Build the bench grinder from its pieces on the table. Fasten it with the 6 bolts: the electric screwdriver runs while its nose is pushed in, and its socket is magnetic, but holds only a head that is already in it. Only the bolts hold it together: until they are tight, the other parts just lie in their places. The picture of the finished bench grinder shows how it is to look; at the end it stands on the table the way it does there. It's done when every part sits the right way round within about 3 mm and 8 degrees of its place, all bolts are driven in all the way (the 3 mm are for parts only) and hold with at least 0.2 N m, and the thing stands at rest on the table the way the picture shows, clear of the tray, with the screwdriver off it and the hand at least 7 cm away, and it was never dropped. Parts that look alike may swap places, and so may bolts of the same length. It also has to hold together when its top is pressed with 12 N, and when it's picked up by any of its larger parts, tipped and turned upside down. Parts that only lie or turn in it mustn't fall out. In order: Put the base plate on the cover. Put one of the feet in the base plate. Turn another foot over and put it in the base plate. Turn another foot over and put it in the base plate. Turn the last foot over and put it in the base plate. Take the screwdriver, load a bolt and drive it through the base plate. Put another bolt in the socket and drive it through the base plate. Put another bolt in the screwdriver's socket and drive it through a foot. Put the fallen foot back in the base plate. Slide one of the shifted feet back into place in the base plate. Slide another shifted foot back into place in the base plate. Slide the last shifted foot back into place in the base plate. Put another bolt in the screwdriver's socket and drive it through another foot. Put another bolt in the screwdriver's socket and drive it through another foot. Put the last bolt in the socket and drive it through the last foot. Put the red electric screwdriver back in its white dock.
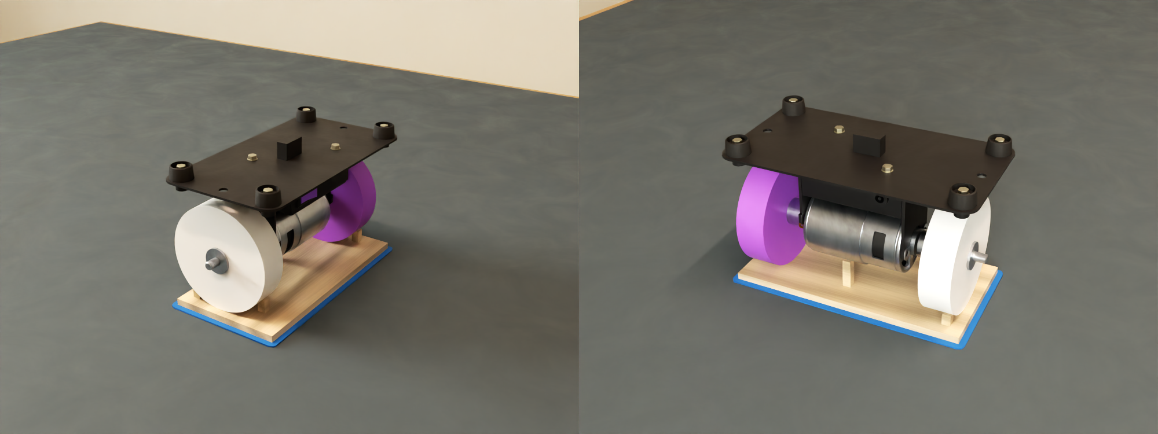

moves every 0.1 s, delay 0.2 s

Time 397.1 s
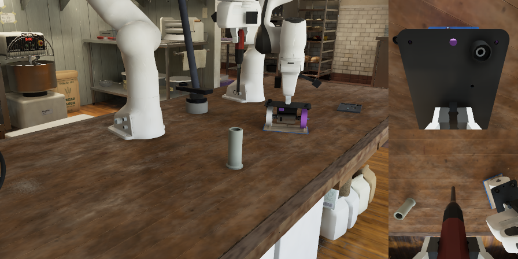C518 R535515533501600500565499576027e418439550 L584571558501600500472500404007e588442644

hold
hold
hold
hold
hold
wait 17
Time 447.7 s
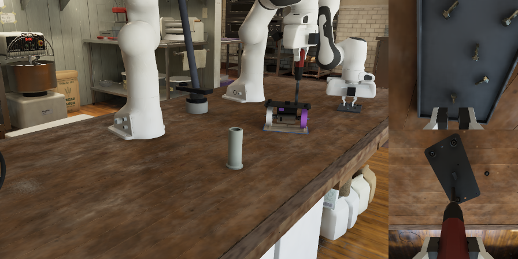C518 R590531551500600500565500576027e479435546 L671591627500600501594500467011e616448661

hold
hold
hold
hold
R500507500
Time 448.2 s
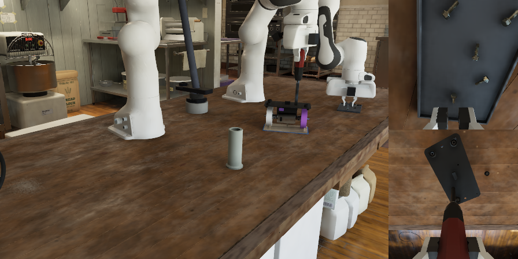C518 R590531551500600500565500576027e479435546 L671591627500600501594500467011e616448661

hold
hold
R499507500
hold
hold
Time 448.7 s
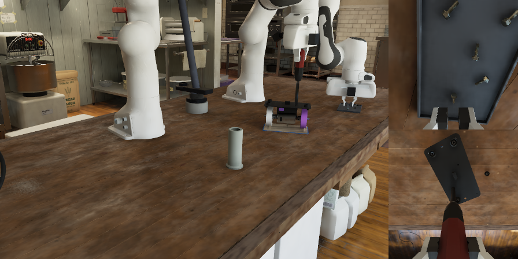C518 R590532551500600500565500576027e479435546 L671591627500600501594500467011e616448661

hold
hold
hold
hold
R500507500
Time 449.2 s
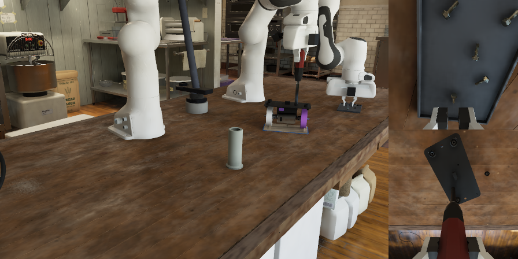C518 R590532551500600500565500576027e479435546 L671591627500600501594500467011e616448661

hold
R499507500
R499508500
hold
hold
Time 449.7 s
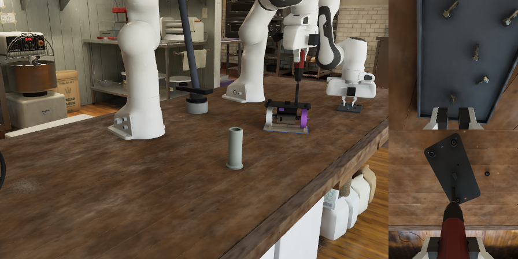C518 R590532551500600500565500576027e479435546 L671591627500600501594500467011e616448661

hold
hold
hold
hold
hold
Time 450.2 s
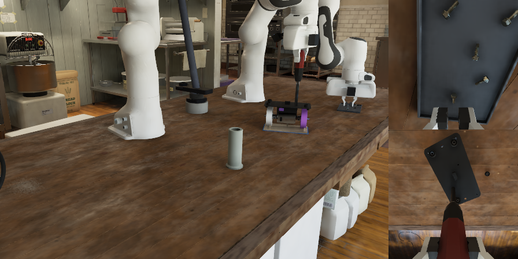C518 R590532551500600500565500576027e479435546 L671591627500600501594500467011e616448661

hold
R499508500
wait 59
R499506500
R499504500
R500501500
R500499500
R499498500
R499497500
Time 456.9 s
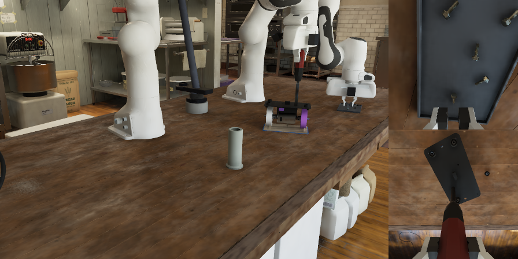C518 R590532551500600500565500576027e479435546 L671591627500600501594500467011e616448661

hold
hold
hold
R500497500
hold
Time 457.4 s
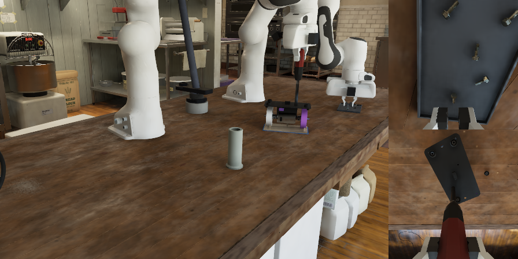C518 R589531551501600500565499576027e478435546 L671591627500600501594500467011e616448661

hold
hold
hold
hold
hold
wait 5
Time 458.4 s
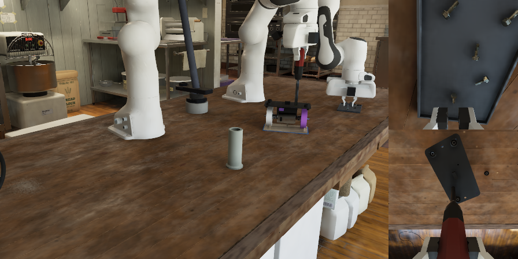C518 R589531551501600500565499576027e478435546 L671591627500600501594500467011e616448661

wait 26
R500498500 L500501499
R500494500 L500504498
R501490500 L500506498
R501487500 L500508498
R500487500 L500507499
R500488500 L500505500
R500492500 L501502500
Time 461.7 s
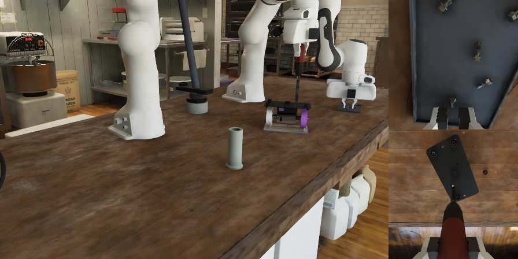C518 R590526551501600500565499576027e477434546 L670594626500600501594500467011e617449660

R501496500 L500502500
L500502500
R500499500
L500501500
L500501500500500500497
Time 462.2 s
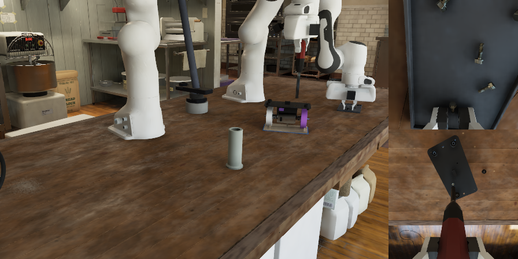C518 R590524551501600500565499576027e476434546 L671595626500600501594500467011e618451659

hold
hold
hold
L500501500500500500497
hold
hold
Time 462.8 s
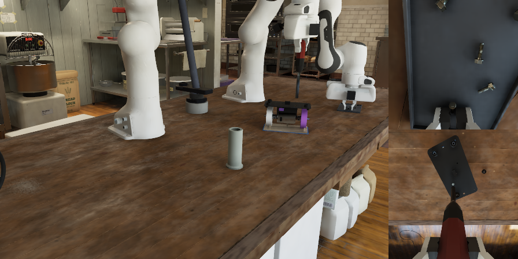C518 R590524551501600500565499576027e476434546 L671595626500600501594500467002e619451659

hold
hold
hold
hold
hold
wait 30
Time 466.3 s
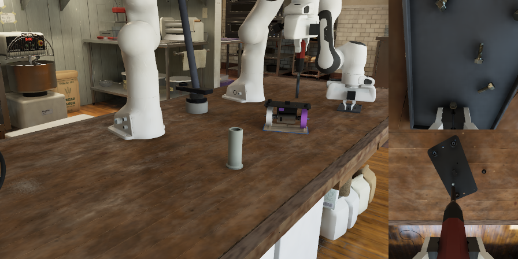C518 R590524551501600500565499576027e476434546 L671595626500600501594500467002e619451659

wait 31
L499499500
L499494500
L499488500500498500500
L499480499499492501500
L495475496499485501500
L490473493499478502500
L485475491498474503500
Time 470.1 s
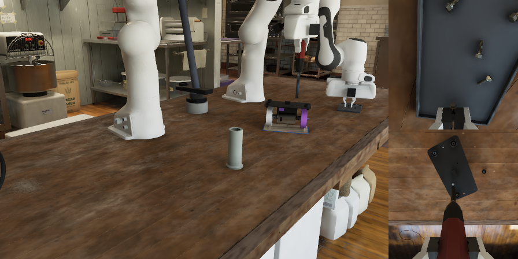C518 R590524551501600500565499576027e476434546 L670591626500600500596500472002e615448661

L482479491497472504500
L479484490497472505500
L478487489497472506500
L479489488496472508500
L480491488496472509500
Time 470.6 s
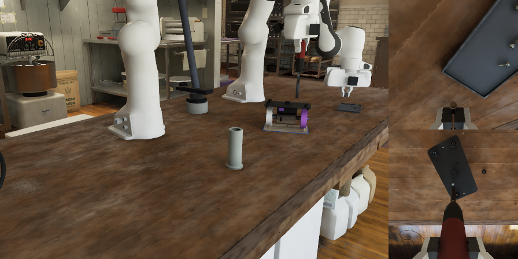C518 R590524551501600500565499576027e476434546 L662579621495600495598506519002e603440664

L481492489496471511500
L480493488496472512500
L481494488496473513500
L481496488496473515500
L481496489496474517500
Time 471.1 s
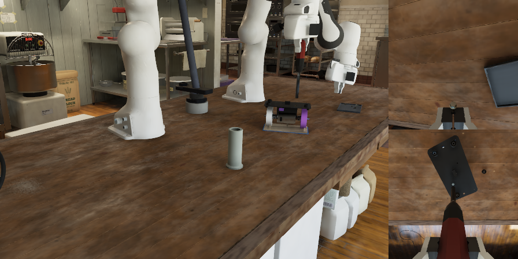C518 R590524551501600500565499576027e476434546 L651574614484597482572524565002e596437665

L481496489496475518500
L482495489496475520500
L482496489496476521500
L482496489496478522500
L482497488497480524500
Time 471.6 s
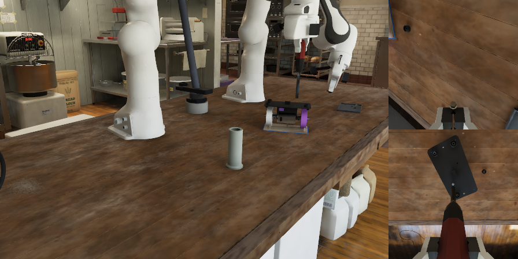C518 R590524551501600500565499576027e476434546 L641571608468588463522544587002e594436666

L482497488497481525500
L481497488497482526500
L481496487497483527500
L481497486498485528500
L481497486498487529500
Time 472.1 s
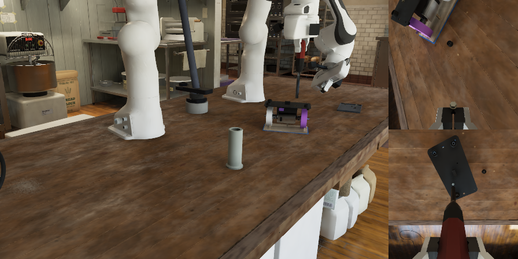C518 R590524551501600500565499576027e476434546 L631569601452567444468546583002e598437665

L481497486498489529500
L482497485497491529500
L482498484497493528500
L482498484498495525500
L484498485498497518500
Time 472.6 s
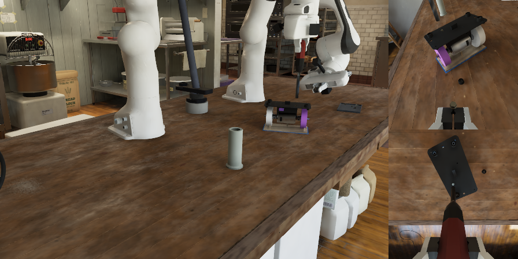C518 R590524551501600500565499576027e476434546 L621567593440537429431521569002e607442663

L486499486498498512500
L489500488
L493500491
L496500495
hold
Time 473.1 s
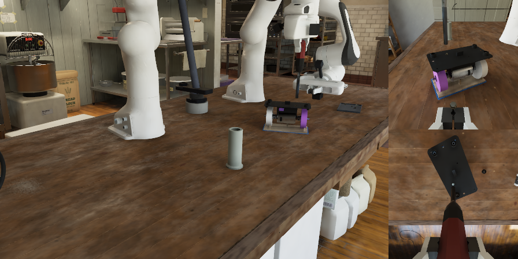C518 R590524551501600500565499576027e476434546 L613567585437517425423500564002e614447660

L500500500
hold
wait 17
R501499502
R504498506
R508495512500498500500
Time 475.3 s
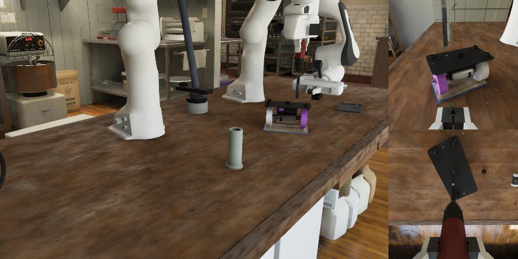C518 R590524551501600500565499576027e476434546 L612566584436517425424501565002e614447659

R513490519500496500500
R518486527500494500500
R522482533500493500500
R524479536500491499500
R525477536500490499500
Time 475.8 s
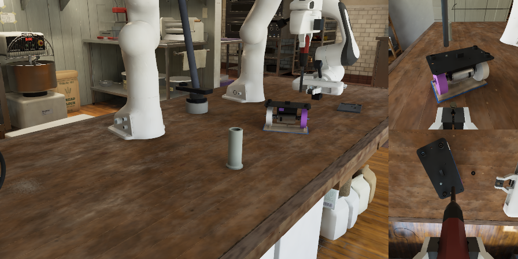C518 R596519561500600500560499580027e480435547 L612566584436517425424501565002e614447659

R526480536501491500500e525512502
R527487539501491500500
R524498535500492500500
R516512524500494499500
R508521511501497499500
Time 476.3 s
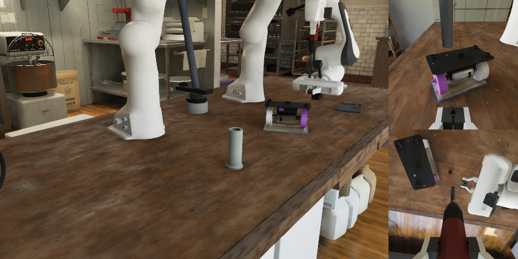C518 R611510582500600500544500590027e496443550 L612566584437517425424501565002e614447659

R503519503
R500511500 L500500500
hold
R499501499
hold
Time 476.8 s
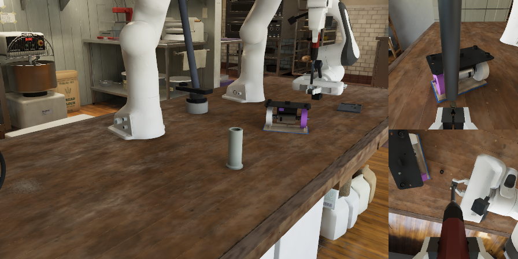C518 R613518585501600501542498591027e499445551 L612567584437517425424501564002e614447659

hold
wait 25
R500501500
R499504499500499500500
R499506499500498500500
R499506499500498500500
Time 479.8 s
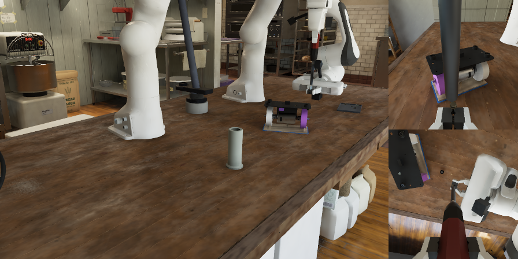C518 R613518585501600501542498591027e499445550 L612567584436517425424501565002e614447659

R499505500
R500504500
R500502500
R500501500
hold
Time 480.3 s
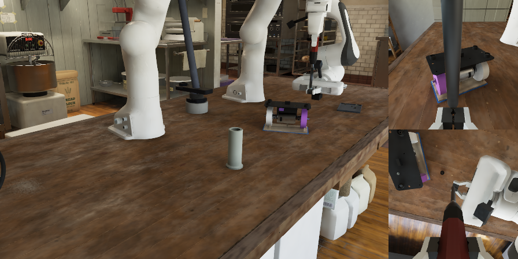C518 R612521585501600501540498592027e499445550 L612567584436517425424501565002e614447659

R500500500
R500501500
hold
R500501500
R500500500
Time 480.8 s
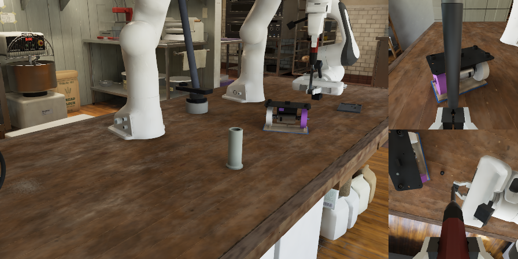C518 R612522585501600501540499592027e500445550 L612566584436517425424501565002e614447659

hold
hold
L500499500
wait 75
L500500500500500500509
hold
hold
hold
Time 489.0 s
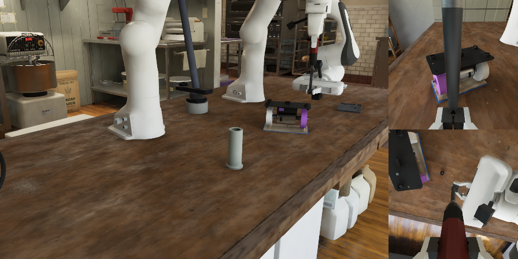C518 R612522585501600501540499592027e499445550 L612566584436517425424501565006e614447659

hold
hold
L501500501
L504499505
R500498500 L508498510500500499500
R500494500 L514497515498502494500
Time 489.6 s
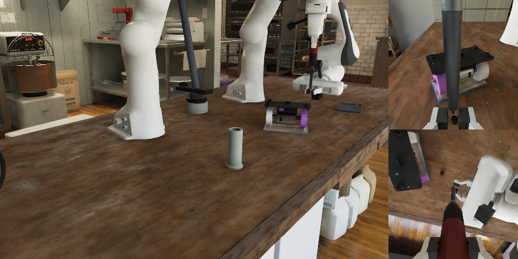C518 R612523585501600501540499592027e499445550 L612566584436517425424501565011e614447659

R498487498 L518497519495503487500
R491479494500503500500 L522497522493505480500
R483474488500505500500 L522498521492507475500
R473477480500508500500 L522499518491508472500
R464486474500509501500 L521500516491509472500
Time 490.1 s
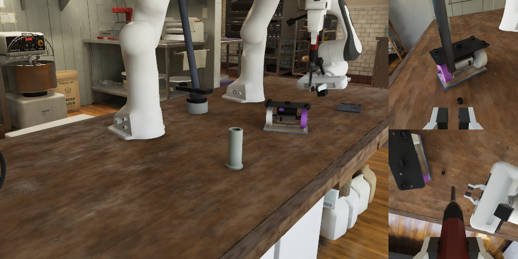C518 R610517583501600501543498590027e494442550 L621565594437525426430523568011e611444664

R459495472500510501500 L520501515492511471500
R458502472499511501500 L520501514492512471500
R458511474499511501500 L520501512492514472500
R462519477499509501500 L519502511492515472500
R473525482500507501500 L518503511493516473500
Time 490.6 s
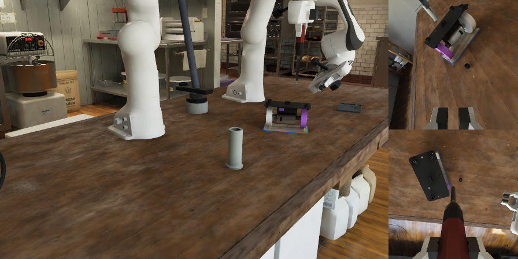C518 R592512571501600501556498583027e477434549 L631565601442543431462560570011e606441667

R484526488500504500500 L517503512493517473500
R493521495500502500500 L518503512493518473500
R498512499 L517503511494519474500
R500505501 L517503510495520475500
L517502510496521476500
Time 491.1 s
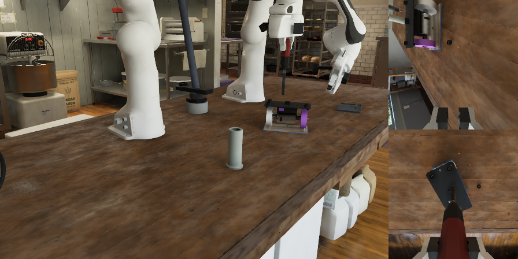C518 R580525563501600501565499576027e468432549 L642567608450564442526575560011e602438668

L517503511496522476500
L517504511497523477500
L517505511497524478500
L518504510498525479500
L518505510499526479500
